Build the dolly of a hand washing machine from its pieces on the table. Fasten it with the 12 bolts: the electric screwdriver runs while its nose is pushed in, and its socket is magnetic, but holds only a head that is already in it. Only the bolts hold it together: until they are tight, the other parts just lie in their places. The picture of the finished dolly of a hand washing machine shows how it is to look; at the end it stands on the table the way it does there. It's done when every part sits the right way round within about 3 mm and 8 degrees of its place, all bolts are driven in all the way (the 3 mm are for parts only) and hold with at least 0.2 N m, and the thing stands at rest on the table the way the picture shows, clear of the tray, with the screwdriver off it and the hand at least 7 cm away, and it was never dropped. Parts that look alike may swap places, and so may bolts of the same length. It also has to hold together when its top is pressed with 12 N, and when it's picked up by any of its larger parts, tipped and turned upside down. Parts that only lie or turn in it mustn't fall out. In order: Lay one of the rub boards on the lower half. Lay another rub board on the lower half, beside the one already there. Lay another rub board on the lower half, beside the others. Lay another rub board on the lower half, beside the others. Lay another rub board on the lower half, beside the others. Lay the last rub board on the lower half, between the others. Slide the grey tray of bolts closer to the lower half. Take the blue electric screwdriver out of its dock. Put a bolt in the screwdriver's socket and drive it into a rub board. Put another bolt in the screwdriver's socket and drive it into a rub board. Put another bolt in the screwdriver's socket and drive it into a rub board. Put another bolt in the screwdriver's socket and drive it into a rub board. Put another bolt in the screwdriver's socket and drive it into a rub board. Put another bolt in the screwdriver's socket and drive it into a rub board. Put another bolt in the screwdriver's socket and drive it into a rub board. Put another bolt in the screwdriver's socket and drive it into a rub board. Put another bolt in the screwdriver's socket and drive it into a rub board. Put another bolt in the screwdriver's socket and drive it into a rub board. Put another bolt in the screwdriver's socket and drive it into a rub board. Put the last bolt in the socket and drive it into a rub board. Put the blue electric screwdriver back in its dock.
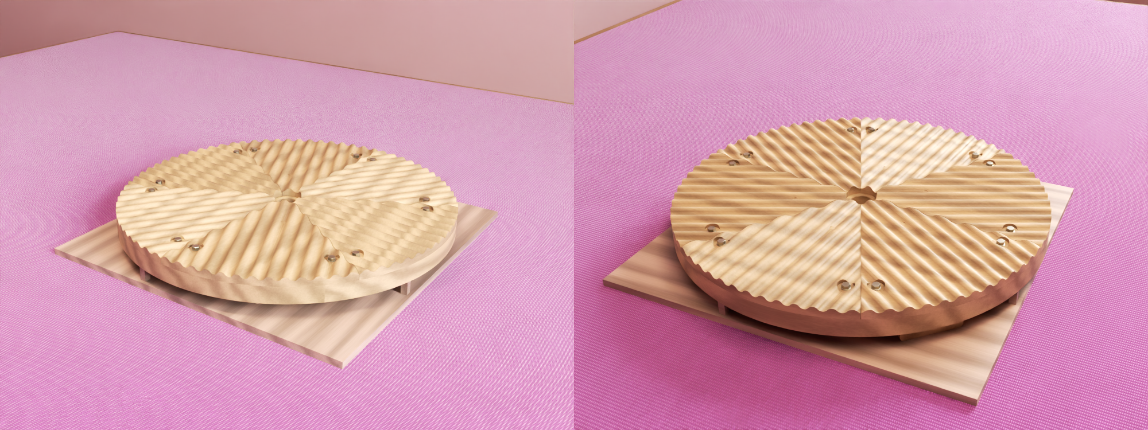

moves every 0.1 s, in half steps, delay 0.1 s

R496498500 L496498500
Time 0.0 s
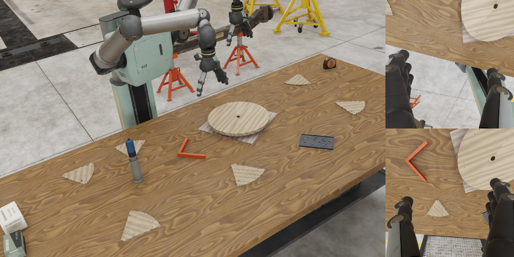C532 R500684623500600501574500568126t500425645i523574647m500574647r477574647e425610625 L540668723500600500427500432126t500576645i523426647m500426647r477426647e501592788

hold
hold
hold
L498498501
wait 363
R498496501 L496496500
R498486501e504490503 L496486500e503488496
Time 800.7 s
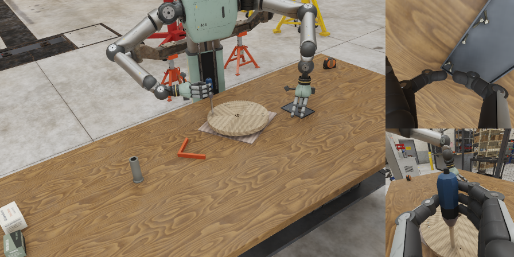C532 R496707669600500501501499400025t500477645i523520647m500519646r477519646e378670725 L610751662491598481546521586007t500513628i523399631m500488630r477398629e632651742

hold
hold
hold
R498504501
R498508501
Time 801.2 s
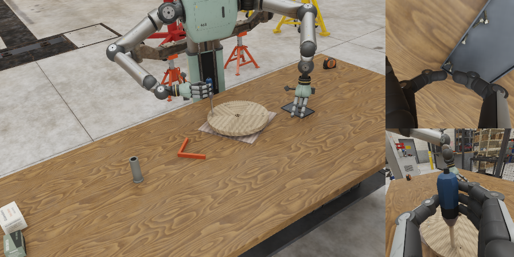C532 R496707669600500501501499400025t500477645i523520647m500519646r477519646e378670725 L610751662491598481546521586007t500513628i523399631m500488630r477398629e632651742

R499508503
R499508503
R499510503
hold
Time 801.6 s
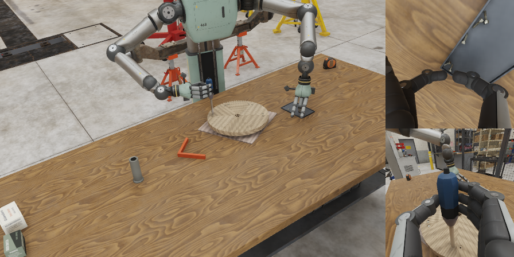C532 R496708669600500502502499400025t500477645i523520647m500519646r477519646e378671725 L610751662491598481546521586007t500513628i523399631m500488630r477398629e632651742

hold
R499510503
hold
hold
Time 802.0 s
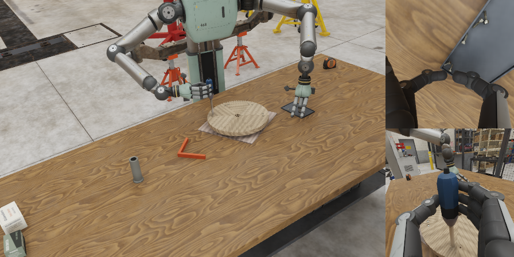C532 R496708669600500502502499400025t500477645i523520647m500519646r477519646e378671725 L610751662491598481546521586007t500513628i523399631m500488630r477398629e632651742

hold
R498510501
hold
hold
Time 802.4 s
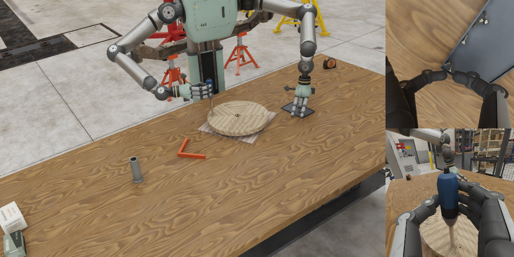C532 R496708669600500502502499400025t500477645i523520647m500519646r477519646e379671725 L610751662491598481546521586007t500513628i523399631m500488630r477398629e632651742

R499510503
hold
hold
R497510504
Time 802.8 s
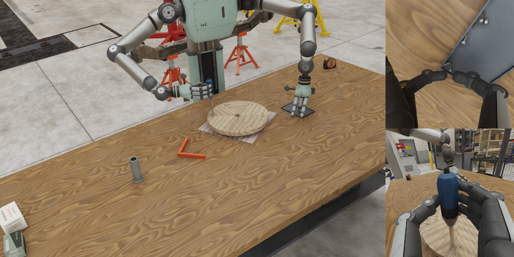C532 R497708669600500502502499400025t500477645i523520647m500519646r477519646e379671725 L610751662491598481546521586007t500513628i523399631m500488630r477398629e632651742

hold
hold
hold
R499510503
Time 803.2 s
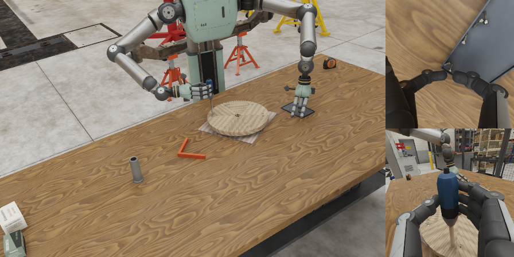C532 R496708669600500502502499400025t500477645i523520647m500519646r477519646e379671725 L610751662491598481546521586007t500513628i523399631m500488630r477398629e632651742

hold
hold
hold
R498510501 L500506500
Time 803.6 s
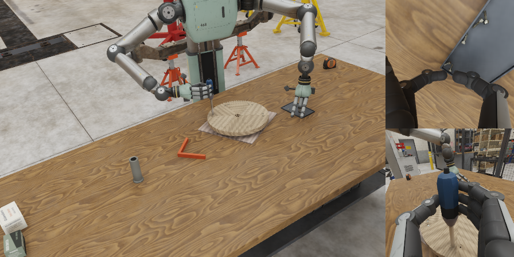C532 R497709669600500502502499400025t500477645i523520647m500519646r477519646e379671725 L610751662491598481546521586007t500513628i523399631m500488630r477398629e632651742

L500512500500498500500
R497510504 L500516500500496500500
R497510504 L502514499
L502512499
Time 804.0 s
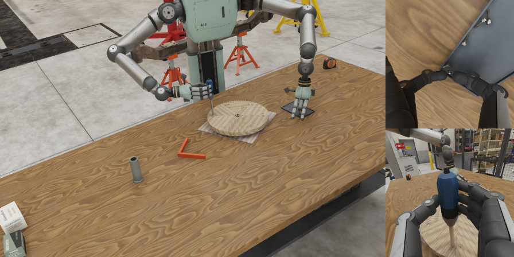C532 R496709669600500502502499400025t500477645i523520647m500519646r477519646e379672725 L611754662492598481544521587007t500513628i523399631m500488630r477398629e631653742

L500512500
L498508501
L499504503
R499510503 L502502504501500497500
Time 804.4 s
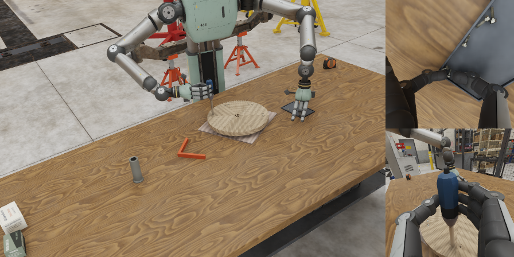C532 R496709669600500502502499400025t500477645i523520647m500519646r477519646e379672725 L611756661492598480544521587007t500513628i523399631m500488630r477398629e631654741

L503500505503498496500t500500501
R498510501 L504500507503498494500
L506500506503500489500
L503502505503500489500
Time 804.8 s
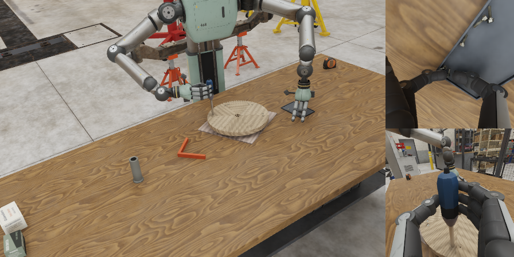C532 R497709669600500502502499400025t500477645i523520647m500519646r477519646e379672725 L611756662496598482544518588007t500513629i523399631m500488630r477398629e630654740

R497510504 L501502502503500494500
hold
hold
R498512501m500480492r500479492 L499502503i500498498
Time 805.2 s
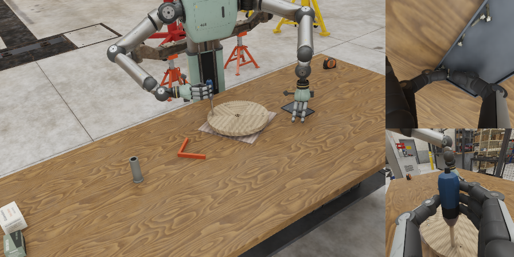C532 R496709669600500502502499400025t500478644i523521648m500521647r477520647e379672725 L612756663500599484545514588006t500512628i523399631m500488630r477398629e629653739

Rt500530486i500481492r500479491 Lt500497501m500504501
Ri500481493 Lt500496501
Lm500505500
Ri500482493 L500502500500500500500t500497501m500505500
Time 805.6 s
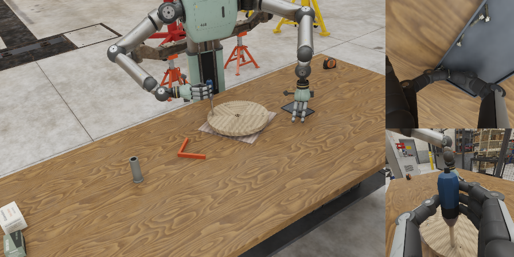C532 R497709669600500502502498400025t500477644i523520647m500520646r477519646e379672725 L612756663500599484545514588001t500509628i523400632m500491631r477398629e629653739

Lt500499499i500498498m500504497r500500501
Lt500497498i500501500m500508495r500504503
L498498501t500494496i500504503m500512492r500506505
L498494501i500506504m500511494r500509507
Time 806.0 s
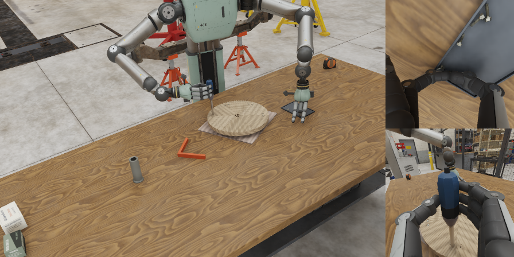C532 R496709669600500502502498400025t500477645i523520647m500520646r477519646e379672725 L612756663500599484545514588000t500508628i523403634m500494630r477400632e629654738

L500486500i500505503r500506505
L500480500i500502502r500503502
L500474500r500501501e503482496
L500470500i500499499
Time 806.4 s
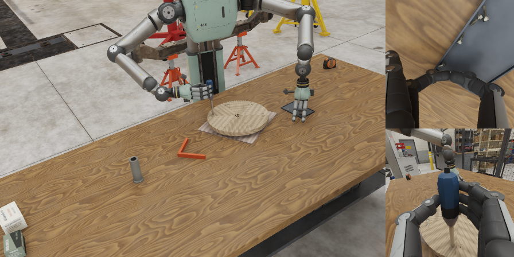C532 R497709669600500502502499400025t500477645i523520647m500520646r477519646e379672725 L612754663500599484545514588000t500508628i523411640m500494630r477410639e629652739

L498478501r500503502
L499490503i500502501r500502501
L501498502i500504502
Li500505503m500510494r500501501
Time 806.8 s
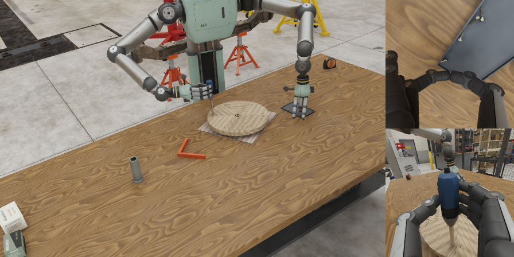C532 R496709669600500502502499400025t500477645i523520647m500520646r477519646e379672725 L612750663500599484545514588000t500508628i523412640m500494630r477412641e630650739

Li500505503r500503502
Li500504502
Lr500501500
hold
Li500502501r500500499
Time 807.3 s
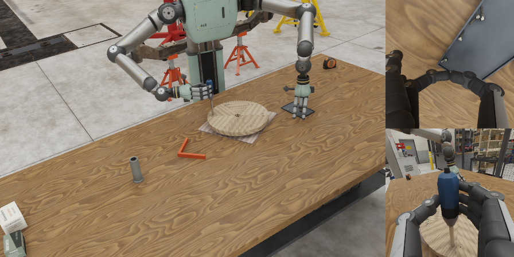C532 R496709669600500502502499400025t500477645i523520647m500520646r477519646e379672725 L612750663500599484545514588000t500508628i523418644m500495630r477415642e630650739

Lt500493495i500502501r500503502
Lr500505503
hold
Li500501500r500501500
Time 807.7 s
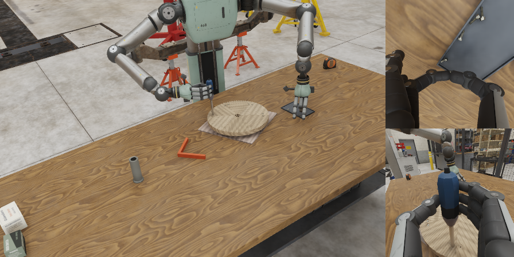C532 R496709669600500502502499400025t500477645i523520647m500520646r477519646e379672725 L612750663500599484545514588000t500508628i523420644m500494630r477418644e630650739

hold
Li500502500r500501500
Lr500503501
Lm500509494
Lr500503501
hold
hold
Rt500531486
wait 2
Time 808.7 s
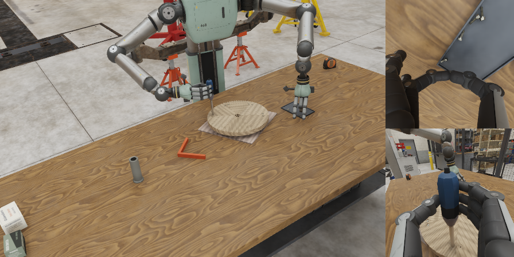C532 R496709669600500502502499400025t500477645i523520647m500520646r477519646e379672725 L612750663500599484545514588000t500508628i523422645m500494630r477422645e630650739

Lm500509495
R496508502 L500494500
R497500504 L500480500
R497490504 L497460504500504500500
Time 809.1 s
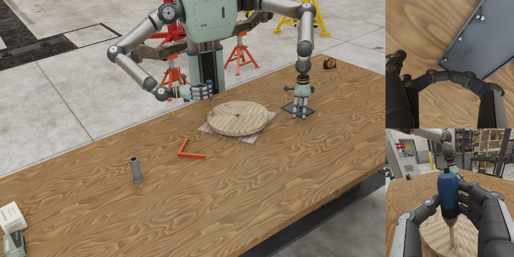C532 R496709669600500502502499400025t500477645i523520647m500520646r477519646e379672725 L612750663500599484545514588000t500508628i523422645m500494630r477422645e630649739

R499482503 L490438508497514504500
R499476503i500483494 L481434511494530506500
R499460503 L468450513489552508500
R502456504500502500500 L459470516483568511500
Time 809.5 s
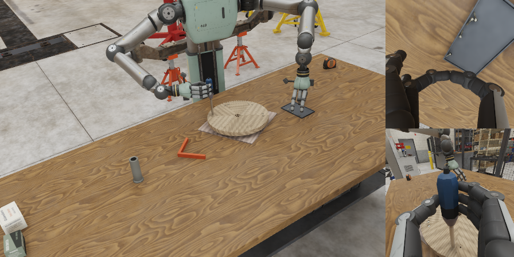C532 R496706669600501501501499400025t500477645i523520647m500519646r477519646e377670725 L610739663496598482555517582000t500508628i523422645m500494630r477422645e634644743

R513450500504508498500 L457486517479574512500e521494534
R526452497508514498500e497494504 L456492515475574509500
R542464493512524493500 L456494515473572508500e517502532
R552478490519530489500 L453496519470570507500
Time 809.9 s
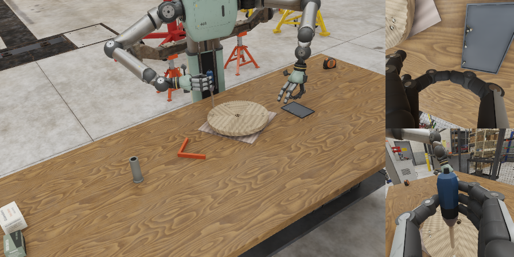C532 R499696668600500496496502400025t500477645i523520647m500519646r477519646e376666726 L600734666477594475587531539000t500508628i523422645m500494630r477422645e639643751

R555480488520532487500 L453488514463570507500
R556488490520534487500 L453494519461568503500t500494496i500498500m500506498r500498499
R558488489520534487500 L455492518456566503500t500496497i500494498m500503499r500494497
R559488491519534485500 L454492516454564503500i500491496r500491496
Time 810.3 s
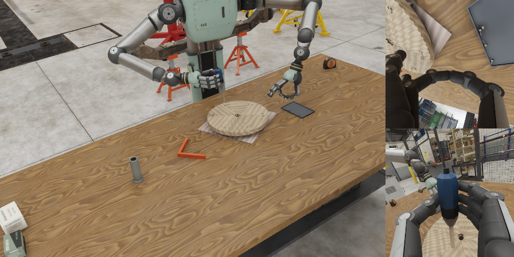C532 R511692665596494472474518405025t500477645i523520647m500519646r477519646e380676728 L589732669459585468591537482000t500508628i523422645m500494630r477422645e643644758

R557488492516532484500 L454492516451562502500i500492496m500504499r500491496e509506520
R556490490516532484500e569586506 L450490516448560501500t500495496i500495497m500505498
R555488488515530482500 L440488512447556499500t500494496i500499499r500499499
R553486489515528481500 L430488506452548499500m500506497
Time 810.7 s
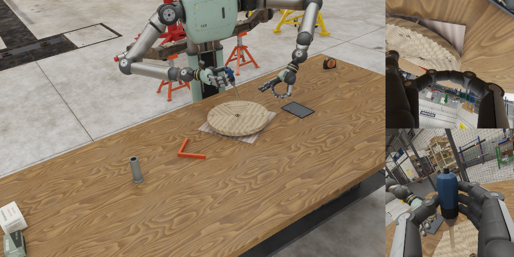C532 R523690661585489449455534417025t500477645i523520647m500519646r477519646e392694729 L578731672442572463570521431000t500508629i523413641m500494631r477412640e645645764

R546492493512524484500 L423490497466530500500t500493495i500502501m500507497r500502501
R536492494509520488500 L428490489484514500500i500503502m500508496r500503502
R524494498507514492500 L441490489t500492494i500504502r500504502
R513494500503508494500 L462494493498500501500i500505502m500509495r500505502
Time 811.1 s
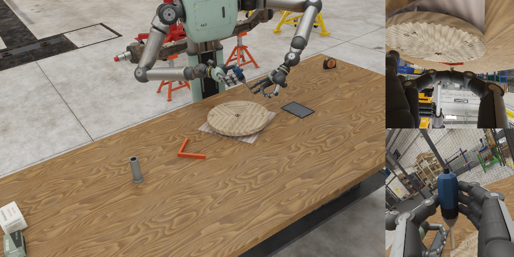C532 R533688659573485433446547430025t500477645i523520647m500519646r477519646e409709733 L563728671433563461550501414000t500508629i523414641m500494631r477414641e643648760

L481496499i500504502m500510495r500504502
R501496502 L496498500i500504502r500504502
Rt500532485
Lr500503501
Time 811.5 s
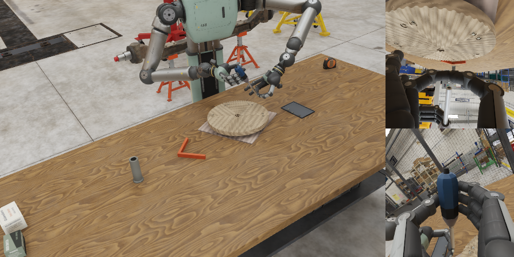C532 R535688658570485430445549433025t500477645i523520647m500519646r477519646e414712734 L558728670432562461550500413000t500508629i523419644m500494631r477419644e642649758

Li500502501r500502501
hold
hold
hold
hold
hold
Lt500492493
Lm500509495
hold
hold
hold
hold
hold
hold
hold
hold
Lm500509496
hold
hold
hold
hold
hold
hold
hold
hold
hold
Lt500491493
hold
Ri500484494
hold
hold
hold
hold
hold
hold
hold
hold
hold
hold
hold
hold
Lt500491492
hold
hold
hold
hold
hold
hold
hold
hold
Lm500508497
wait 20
Ri500484495
hold
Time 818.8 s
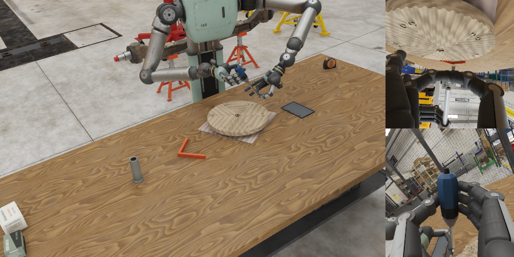C532 R535688658570485431445549433025t500477645i523520647m500519646r477519646e414712734 L558728669432562461550500414000t500508629i523422645m500494631r477422645e642649758

hold
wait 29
L496496502m500507497
L493486499t500492493m500506498
Ri500483494 L487478498t500493494
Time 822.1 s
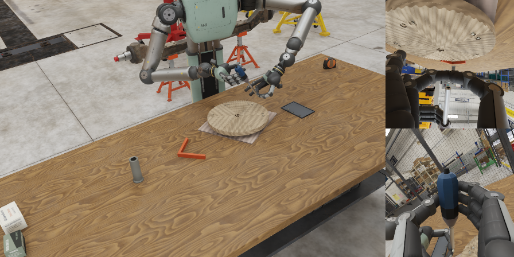C532 R535688658570485431445549433025t500477645i523520647m500519646r477519646e414712734 L558727670432562461550500414000t500508629i523422645m500494631r477422645e642649758

L487480498
L490486499t500494494m500505498
L493488499t500494495
L493488499
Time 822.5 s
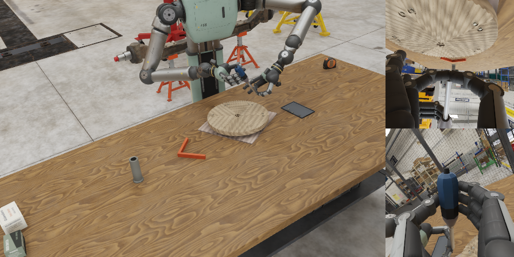C532 R535688658570485431445549433025t500477645i523520647m500519646r477519646e414712734 L556724668432562461550500414000t500508629i523422645m500494631r477422645e642648757

L493488499
Rm500482493 L495488498
L495488498
L492486498
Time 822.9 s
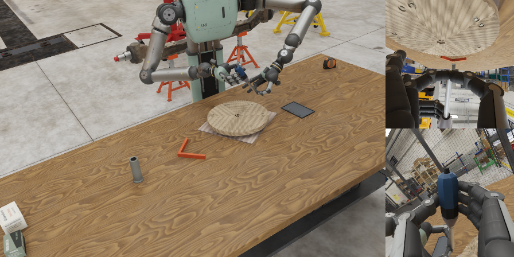C532 R535687658570484430445549433025t500477645i523520647m500519646r477519646e414712734 L555722668432562461550500414000t500508629i523422645m500494631r477422645e641647756

L491486496
L491484496
hold
hold
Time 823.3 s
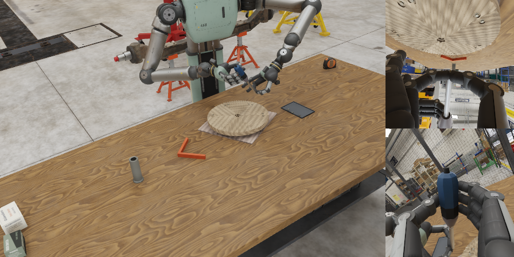C532 R534687658570484430445549433025t500477645i523520647m500519646r477519646e414712734 L554721668432563461550501414000t500508629i523422645m500494631r477422645e641647756

Lt500496496i500499499m500503499r500499499
Lt500496497i500496498r500496498
R503506505503500501500 L498496501i500494497r500494497
L501502502i500493497r500493497
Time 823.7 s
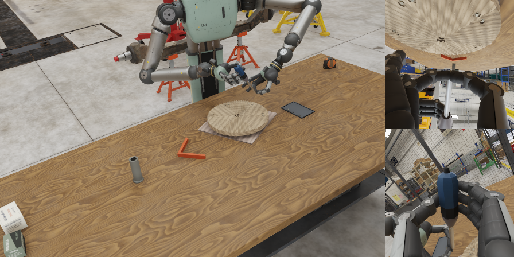C532 R534687658570484430445550433025t500477645i523520647m500519646r477519646e414712734 L554721668432563461550501414000t500508629i523420644m500495630r477420644e641647756

L501500502
R502504504500500500500 Li500497498r500497498
Lr500498499
R500502504 Li500499499
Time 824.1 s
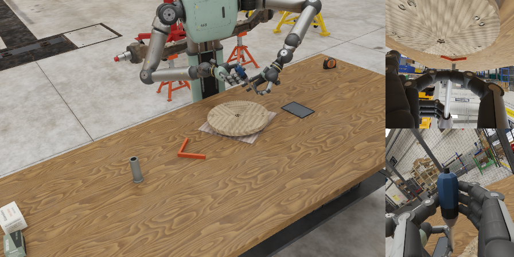C532 R535687658570484430444550434025t500477645i523520647m500519646r477519646e414712734 L555722668432562461550501414000t500508629i523415641m500495631r477415641e641647756

hold
hold
Li500499500
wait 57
L496496500t500498499m500501500
L498498501t500501500m500501500
L501500502m500499500
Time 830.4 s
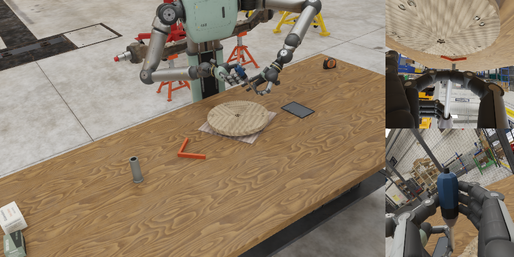C532 R535687658570484430444550434025t500477645i523520647m500519646r477519646e414712734 L555722668432562461550501414000t500508629i523413641m500495631r477413641e641647756

L502504504t500501500
L505510504t500501500m500498500
L508514507t500502500m500497500
R493492499 L516512509t500504500m500496500
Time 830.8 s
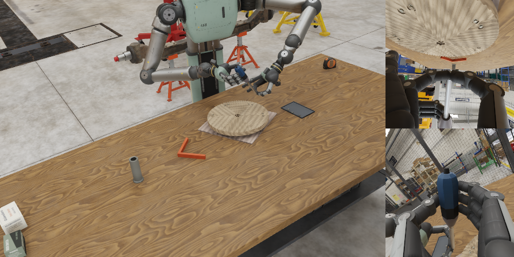C532 R535688658570485430444550434025t500477645i523520647m500519646r477519646e414712734 L556724668432562461550500414000t500509629i523413641m500493631r477413641e641648757

R485484497 L526506511t500501500i500497498m500498500r500497498
R469478497496496502500 L544502514506496499500t500502500i500491494m500497500r500491494
R453476498495490507500 L567502518513488500500t500503500i500488492m500496500r500488492
R442484502491480512500e407424471 L571506514528474501500i500489492r500489492
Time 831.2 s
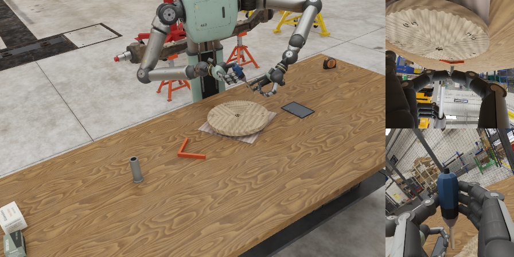C532 R531685657572485432445548432025t500477645i523520647m500519646r477519646e410710733 L564725671433564461552503415004t500512629i523408637m500490631r477408637e643648760

R439498509485472518500 L563514507545460503500i500493494r500493494
R436510508481466519500 L552516499554448503500i500496496r500496496e497484486
R439514509479464520500 L545516496553444501500i500498498r500498498
R440516510478462519500 L546516497552440499500
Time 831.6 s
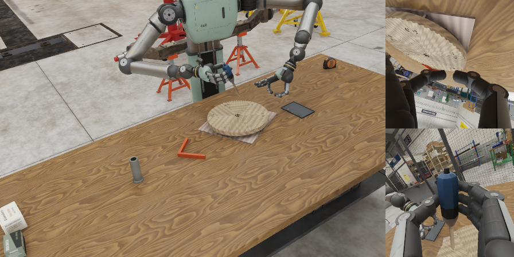C532 R518686659586489450456533416025t500477645i523520647m500519646r477519646e389692729 L577729672444575464576529441010t500514629i523401633m500487631r477401632e645645763

R441514514477462517500 L546516500549438498500i500498498r500498498
R441514514478464514500 L545518498545436498500i500496496r500496496
R442512511477464512500e479440491 L545518498542436498500
R444516510477464512500 L545520498538432495500i500497498r500497498
